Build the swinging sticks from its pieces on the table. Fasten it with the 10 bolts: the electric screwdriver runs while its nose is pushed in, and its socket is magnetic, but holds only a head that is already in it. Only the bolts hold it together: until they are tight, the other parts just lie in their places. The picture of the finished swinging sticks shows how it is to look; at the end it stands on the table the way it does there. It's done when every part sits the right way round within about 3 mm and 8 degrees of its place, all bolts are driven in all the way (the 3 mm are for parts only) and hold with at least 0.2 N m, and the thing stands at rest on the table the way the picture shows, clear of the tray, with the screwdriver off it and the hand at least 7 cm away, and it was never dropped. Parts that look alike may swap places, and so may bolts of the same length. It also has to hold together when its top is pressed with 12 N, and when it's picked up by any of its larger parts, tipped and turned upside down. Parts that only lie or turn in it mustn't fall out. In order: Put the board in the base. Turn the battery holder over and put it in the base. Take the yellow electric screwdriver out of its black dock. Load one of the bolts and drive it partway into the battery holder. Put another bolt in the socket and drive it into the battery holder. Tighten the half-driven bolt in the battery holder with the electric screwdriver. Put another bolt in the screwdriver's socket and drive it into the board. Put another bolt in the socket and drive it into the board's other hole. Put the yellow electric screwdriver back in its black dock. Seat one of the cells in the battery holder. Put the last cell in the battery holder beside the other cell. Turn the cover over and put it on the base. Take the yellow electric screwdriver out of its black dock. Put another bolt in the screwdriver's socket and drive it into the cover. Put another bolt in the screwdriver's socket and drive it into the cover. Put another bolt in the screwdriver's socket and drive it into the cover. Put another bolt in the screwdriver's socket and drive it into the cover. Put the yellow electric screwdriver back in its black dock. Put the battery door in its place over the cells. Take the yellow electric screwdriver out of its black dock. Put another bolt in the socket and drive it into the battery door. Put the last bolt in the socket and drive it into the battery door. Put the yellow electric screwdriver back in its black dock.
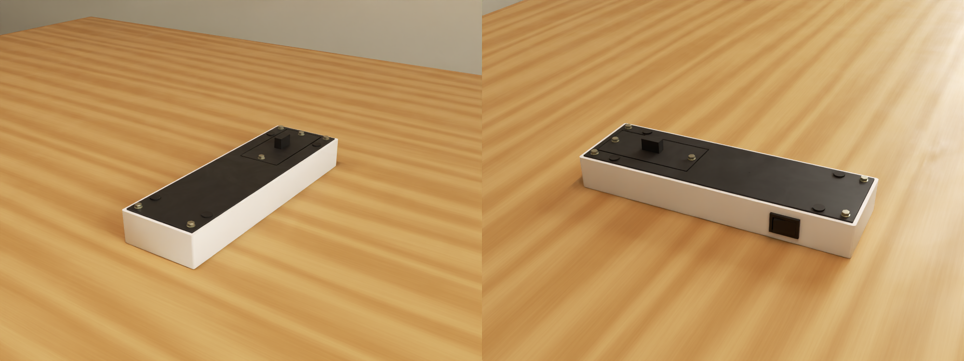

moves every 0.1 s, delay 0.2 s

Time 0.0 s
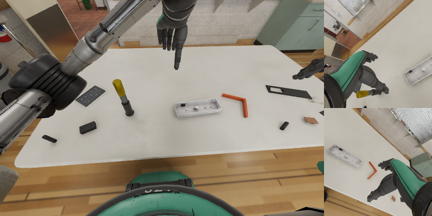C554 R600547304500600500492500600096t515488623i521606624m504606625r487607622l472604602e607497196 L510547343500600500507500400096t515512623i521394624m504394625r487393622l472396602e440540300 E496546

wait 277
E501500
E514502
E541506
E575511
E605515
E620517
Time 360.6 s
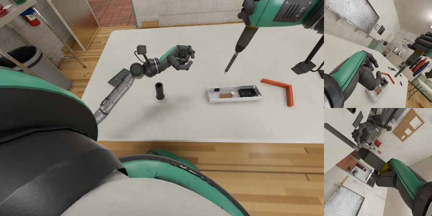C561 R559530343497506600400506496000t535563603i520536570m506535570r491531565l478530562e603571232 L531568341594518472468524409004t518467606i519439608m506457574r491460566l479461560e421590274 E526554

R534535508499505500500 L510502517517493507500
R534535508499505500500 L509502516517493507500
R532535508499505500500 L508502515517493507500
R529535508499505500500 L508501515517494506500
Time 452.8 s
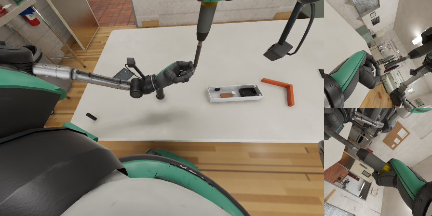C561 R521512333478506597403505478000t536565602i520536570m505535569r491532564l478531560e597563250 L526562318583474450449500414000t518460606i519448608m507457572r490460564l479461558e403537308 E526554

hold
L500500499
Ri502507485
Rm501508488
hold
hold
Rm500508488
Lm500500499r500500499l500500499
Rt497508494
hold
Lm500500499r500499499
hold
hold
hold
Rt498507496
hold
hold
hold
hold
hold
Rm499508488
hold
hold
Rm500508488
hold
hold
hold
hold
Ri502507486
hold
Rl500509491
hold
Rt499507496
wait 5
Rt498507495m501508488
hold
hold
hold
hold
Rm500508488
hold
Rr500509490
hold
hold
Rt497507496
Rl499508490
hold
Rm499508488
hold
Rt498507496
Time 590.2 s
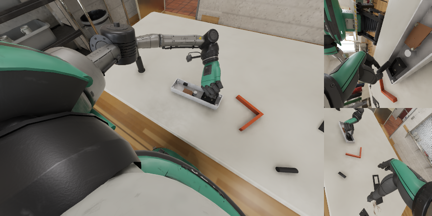C560 R632543249499600500490500599096t515488623i521602625m504606625r487606621l472605602e606552174 L550603328557575467551499586004t515467624i516440625m506455563r490457556l478458551e462545337 E535554

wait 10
Lt500489496
hold
hold
hold
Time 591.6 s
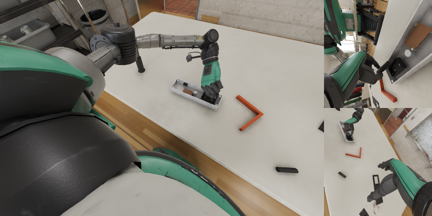C560 R632543249499600500490500599096t515488623i521602625m504606625r487606621l472605602e606552174 L550603328557575467551499586004t514467624i516440624m506455563r490457556l478458551e462545337 E535554

Lt502488497
hold
hold
hold
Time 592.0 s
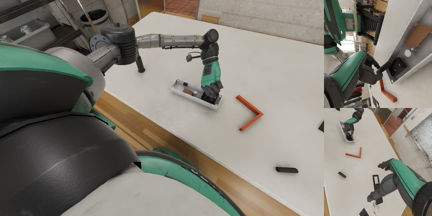C560 R632543249499600500490500599096t515488623i521602625m504606625r487606621l472605602e606552174 L550603328557575467551499586004t514467624i516440624m506455563r490457556l478458551e462545337 E535554

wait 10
Lt502488496
hold
hold
hold
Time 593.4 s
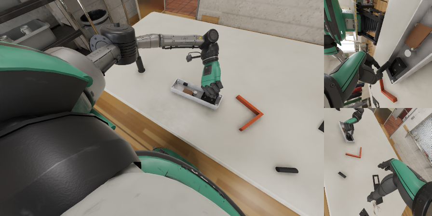C560 R632543249499600500490500599096t515488623i521602625m504606625r487606621l472604602e606552174 L550603328557575467551499586004t515467624i516440624m506455563r490457556l478458551e462545337 E535554

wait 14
L500501500
L500504499502500499500
L501509499504499499500
L501513498506499499500
L501515498506499499500
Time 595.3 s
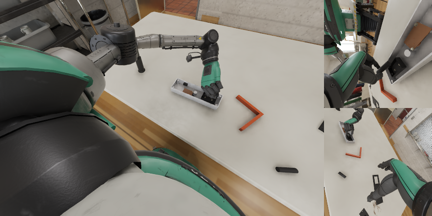C560 R632543249499600500490500599096t515488623i521602625m504606625r487606621l472604602e606552174 L550603328557575467551499586004t515467624i516440624m506455563r490457556l478458551e462545337 E535554

L500513499
L499510500502499500500
L499507500
L500505500501500501500
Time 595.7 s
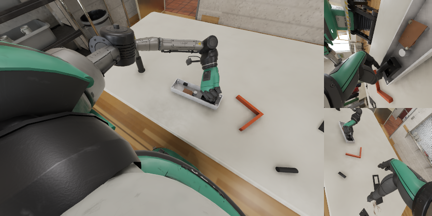C560 R632543249499600500490500599096t515488623i521602625m504606625r487606621l472605602e606552174 L550609327559576473550492586004t515467624i516440624m506455563r490457556l478458551e461546337 E535554

L500503500
L500502500501500501500
hold
hold
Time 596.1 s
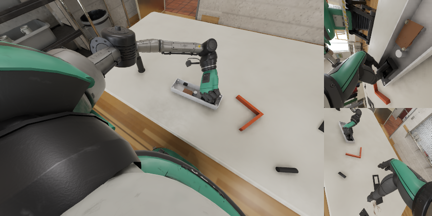C560 R632543249499600500490500599096t515488623i521602625m504606625r487606621l472604602e606552174 L550612327558577474550491586004t515467624i516440624m506455563r490457556l478458551e462547336 E535554

hold
hold
hold
Lt502489497i502510497
Lt501492498i501507498
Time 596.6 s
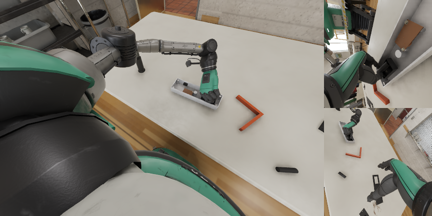C560 R632543249499600500490500599096t515488623i521602625m504606625r487606621l472604602e606552174 L550612327558578475550491586004t515467624i516440624m506455563r490457556l478458551e462547336 E535554

Lt501495499i501504499
L499500500500500501500t500496499i500503499
L498500501t500497499i500502499m500500501r500500501l501501501
L499500501500500501500m500500502r500501502l501501502
L499500501501500501500t500498500i500502500m500501503r500501503
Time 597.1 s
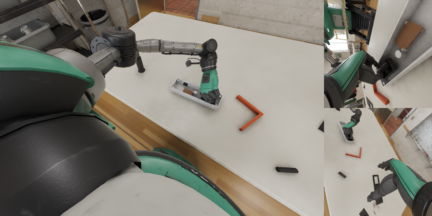C560 R632543249499600500490500599096t515488623i521602625m504606625r487606621l472604602e606552174 L550612328557578475550491586005t515467624i516439625m506455563r490457556l478458551e462547336 E535554

Lt500499500i500502500m500501503r500501503l500501502
Lm500500503l500501502
Lt501497499i501503499m500500503r500501502l500501502
hold
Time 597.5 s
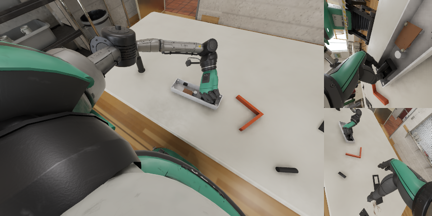C560 R632543249499600500490500599096t515488623i521602625m504606625r487606621l472604602e606552174 L549612328557579476550491586005t515468624i515439625m507456566r490458559l479460553e462547336 E535554

hold
Lt500498500i500503500m500500501r500500501l501500501
hold
hold
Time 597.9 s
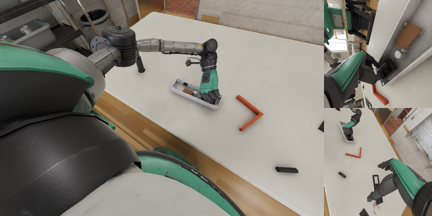C560 R632543249499600500490500599096t515488623i521602625m504606625r487606621l472604602e606552174 L549612328557579476550491586005t515467624i516439625m507456568r490459561l478460555e462547337 E535554

Lm500500501
hold
hold
Lr500500501
Ll500500501
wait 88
L500500499
hold
L499500499
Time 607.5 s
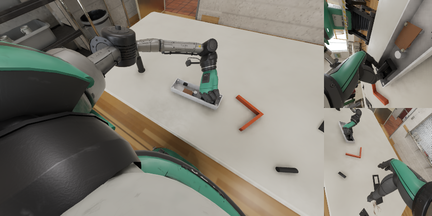C560 R632543249499600500490500599096t515488623i521602625m504606625r487606621l472604602e606552174 L549612328557579476550491586005t515468625i516439626m507456570r490459562l479460557e462547337 E535554

hold
hold
hold
hold
hold
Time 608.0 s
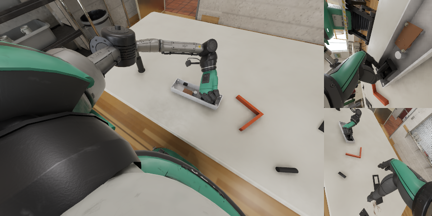C560 R632543249499600500490500599096t515488623i521602625m504606625r487606621l472604602e606552174 L549613328557579476550491586005t515468625i516439626m507456570r490459562l479460557e462547337 E535554

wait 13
Lt500498499i500502499
Lt500499500i500501500
Lt500501500i500499500
Lt500502500i500498500
Lt500501500i500499500
Lt500501500i500499500
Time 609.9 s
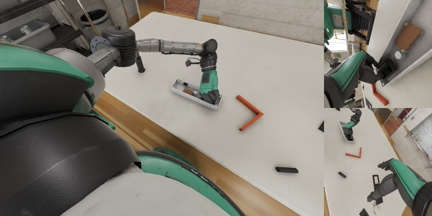C560 R632543249499600500490500599096t515488623i521602625m504606625r487606621l472604602e606552174 L549613328557579476550491586006t514469625i516439626m507456570r490459562l479460557e462547337 E535554

Lt500502500i499498500m500500502r500500501l500500501
Lr500500502l500500502
Lt501501500m500500502
Li500499500m500500502r500500502
